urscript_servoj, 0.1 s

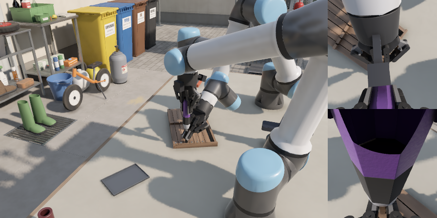R joints 41 32 131 209 69 -19, 352 122 828, 28 72 -64, 93 -36 0, 10. L joints 25 -10 122 112 90 88, 357 133 957, 0 0 -100, -89 46 0, 27. Camera 72 1046 1454, 34 -82 -47, -93 -38 -2
servoj([0.7094, 0.5595, 2.2798, 3.6542, 1.1995, -0.3299]) # right
rq_move(224) # right
servoj([0.4364, -0.1779, 2.1257, 1.9520, 1.5681, 1.5324]) # left
rq_move(174) # left

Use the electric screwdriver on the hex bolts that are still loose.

servoj([0.7107, 0.5594, 2.2799, 3.6550, 1.2027, -0.3314]) # right
rq_move(255) # right
servoj([0.4371, -0.1756, 2.1269, 1.9544, 1.5692, 1.5341]) # left
rq_move(204) # left
